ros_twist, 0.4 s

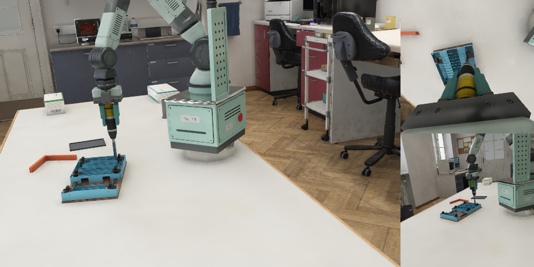R 246 252 936, -1 1 -100, -84 -54 0, 34. Camera -783 1411 1347, 48 -83 -30, -87 -48 -6

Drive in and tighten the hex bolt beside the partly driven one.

twist: {linear: {x: 0.009, y: 0.007, z: 0.001}, angular: {x: -0.03, y: 0.06, z: 0.00}}
gripper: {position: 0.000}
